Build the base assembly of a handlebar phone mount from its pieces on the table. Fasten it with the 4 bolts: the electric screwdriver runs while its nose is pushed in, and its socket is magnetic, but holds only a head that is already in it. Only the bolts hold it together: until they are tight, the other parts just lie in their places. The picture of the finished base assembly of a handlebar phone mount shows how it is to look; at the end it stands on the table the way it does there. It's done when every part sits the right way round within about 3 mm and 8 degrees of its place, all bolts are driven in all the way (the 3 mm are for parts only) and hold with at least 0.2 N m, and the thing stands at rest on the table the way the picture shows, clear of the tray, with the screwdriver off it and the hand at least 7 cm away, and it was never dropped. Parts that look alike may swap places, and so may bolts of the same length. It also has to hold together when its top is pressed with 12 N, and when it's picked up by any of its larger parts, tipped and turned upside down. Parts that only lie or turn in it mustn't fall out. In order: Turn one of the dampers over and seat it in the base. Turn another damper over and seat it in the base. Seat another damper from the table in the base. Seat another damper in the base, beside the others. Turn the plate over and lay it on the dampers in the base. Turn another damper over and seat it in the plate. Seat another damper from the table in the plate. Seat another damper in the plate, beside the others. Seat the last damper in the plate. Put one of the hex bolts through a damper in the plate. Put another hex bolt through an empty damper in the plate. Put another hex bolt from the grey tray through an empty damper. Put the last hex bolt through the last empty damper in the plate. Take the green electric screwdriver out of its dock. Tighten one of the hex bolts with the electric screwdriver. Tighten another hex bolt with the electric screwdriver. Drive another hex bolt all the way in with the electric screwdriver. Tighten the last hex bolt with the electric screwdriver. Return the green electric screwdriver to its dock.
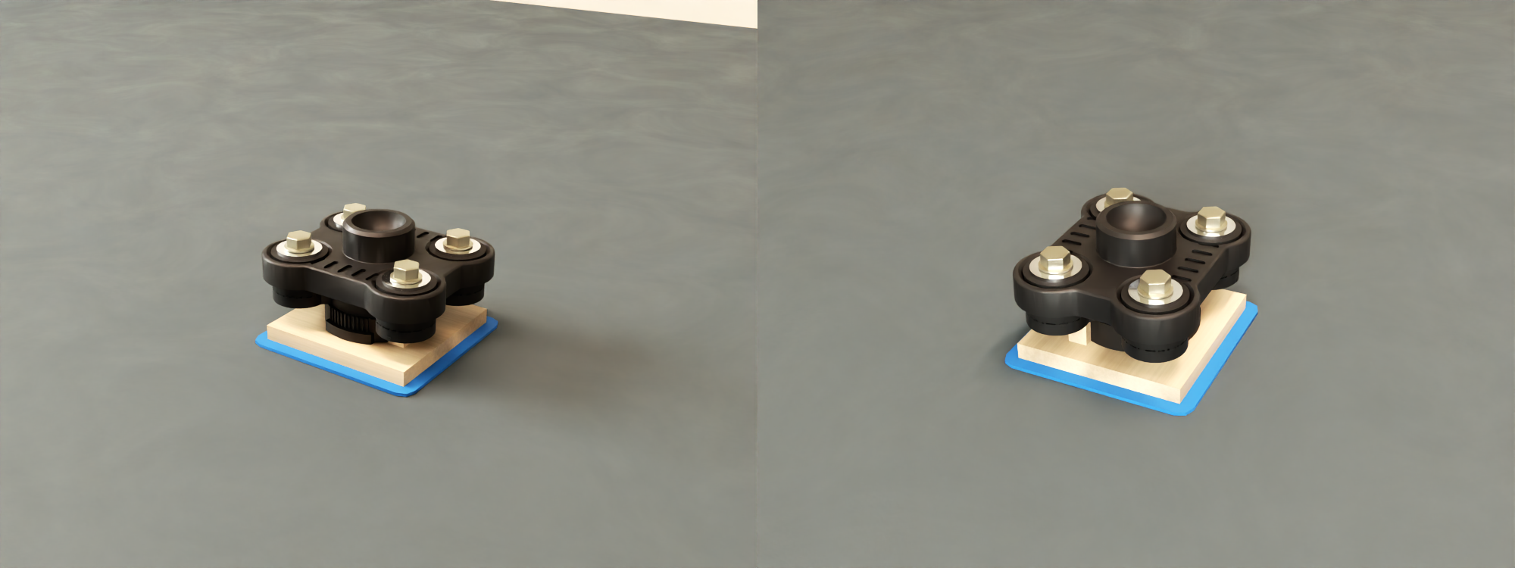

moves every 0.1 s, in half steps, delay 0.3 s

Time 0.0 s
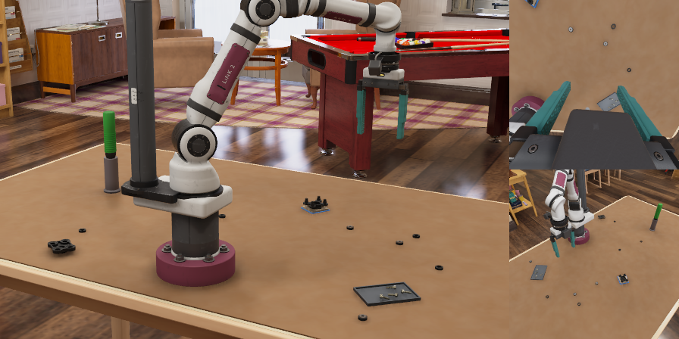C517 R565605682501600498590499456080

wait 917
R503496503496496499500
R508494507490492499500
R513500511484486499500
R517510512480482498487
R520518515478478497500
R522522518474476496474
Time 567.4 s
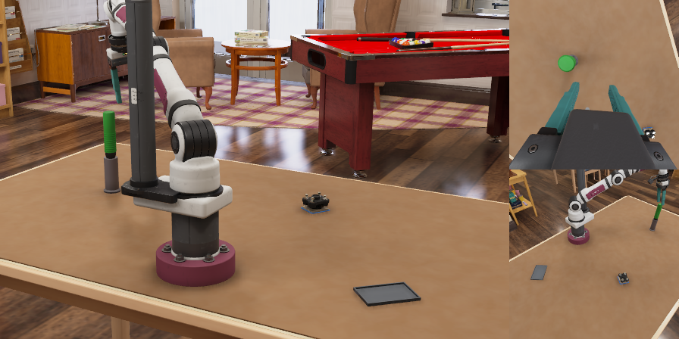C517 R408608784505597522589485544050

R474522508507502511500
R486516504
R495506503
R499502502
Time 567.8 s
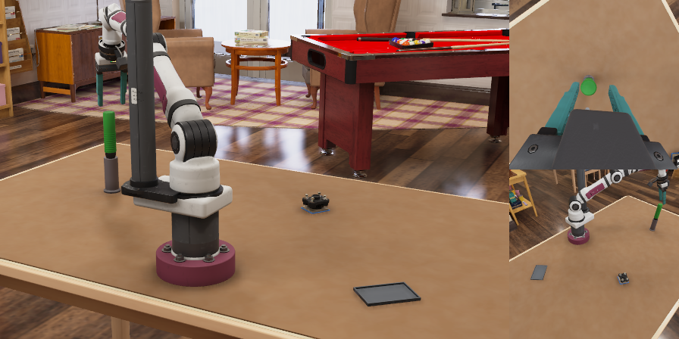C517 R396612787491595530592496540050

hold
hold
hold
hold
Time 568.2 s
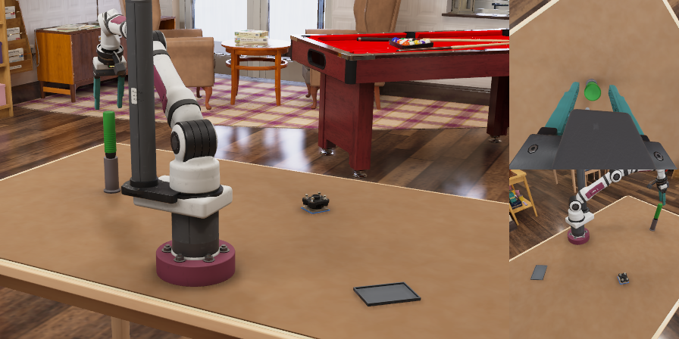C517 R394614788489594531592498539050

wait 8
R500502500
R498510499
R497522497
R497544497
R496562499
R498572499
R500568500
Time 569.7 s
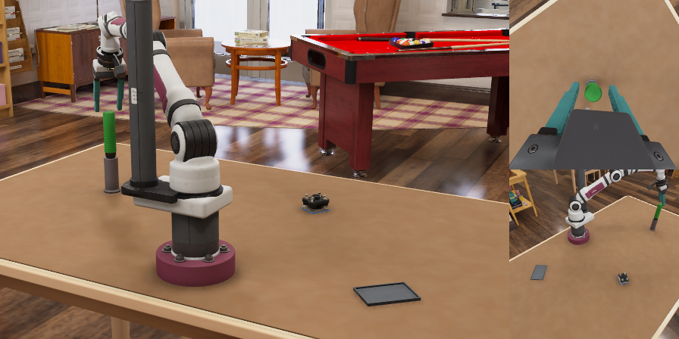C517 R394617788489594531592498539050

R500550500
R501532498
R501516498
hold
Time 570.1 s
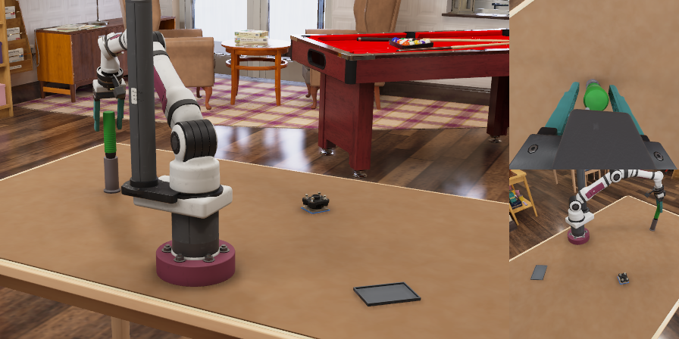C517 R393631788489594531592498539050

hold
hold
hold
hold
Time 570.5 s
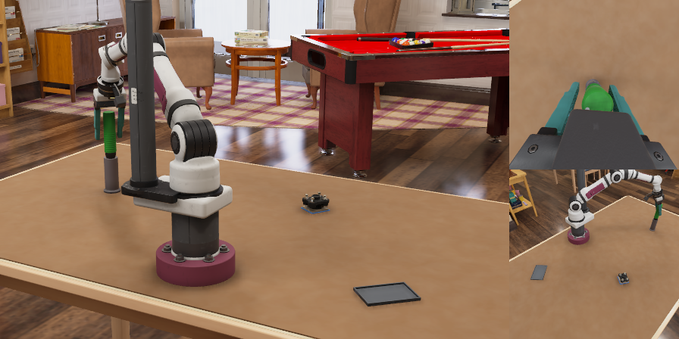C517 R393635788489594531592498539050

hold
hold
R500500500500500500460
R500500500500500500460
R500500500500500500460
R500500500500500500461
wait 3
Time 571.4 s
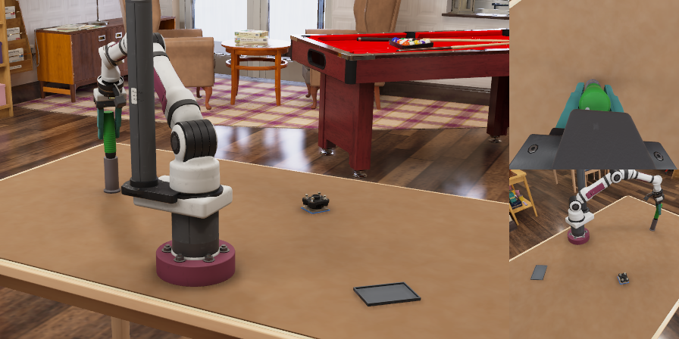C517 R394635788489594531592497539033

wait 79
R498498499
R498482499
R498462499
R499438502
R500418500
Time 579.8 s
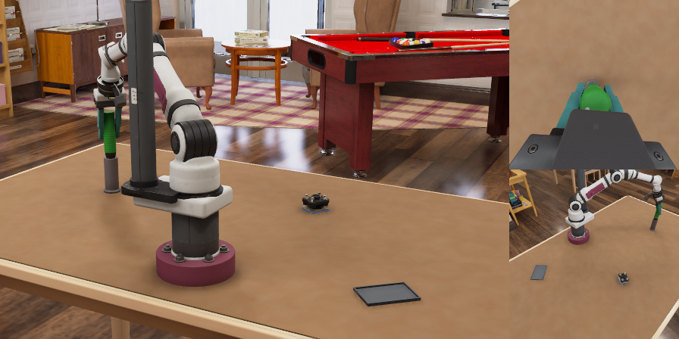C517 R394635788490594531592497539033

R500404500
R507402498
R535418495
R563438489500498500500
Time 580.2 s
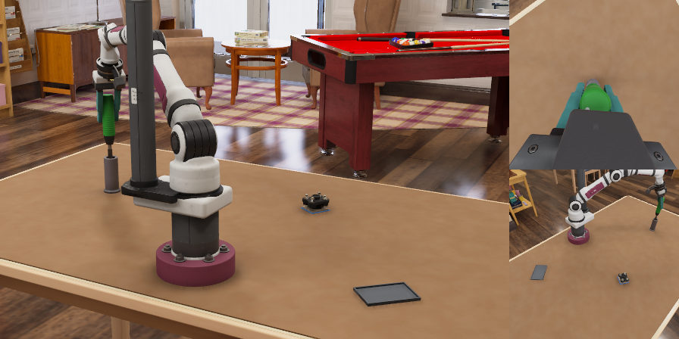C517 R393620787489594531592498539033

R582458481500496500500
R593474474500496500500
R598482471
R602486472499498497500
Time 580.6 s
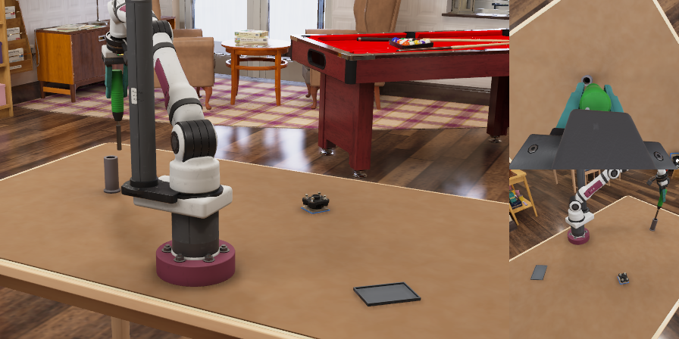C517 R402605786488594531591498541033

R603492475499496497500
R603496475499496497500
R604498473499496497500
R604500471
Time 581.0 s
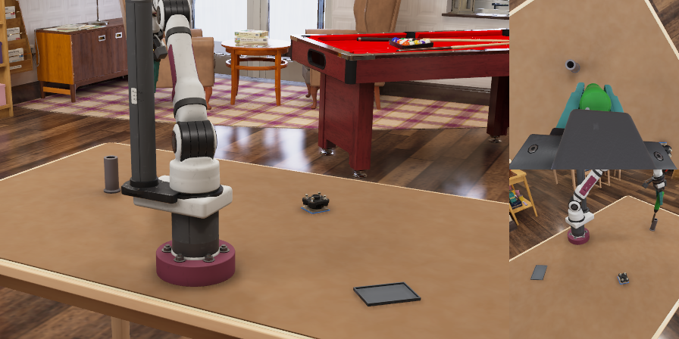C517 R426602779487594531590498543033

R604498473498498499500
R602498477498496499500
R602500477499496497500
R602504477499496497500
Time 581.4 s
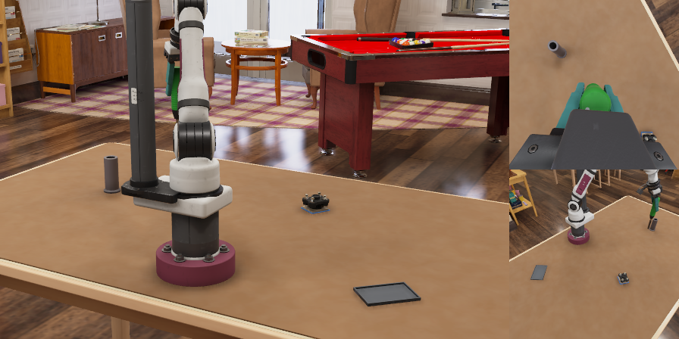C517 R445602774486594531589498545033

R604508477
R605512475501498498500
R603512475501496498500
R603512475
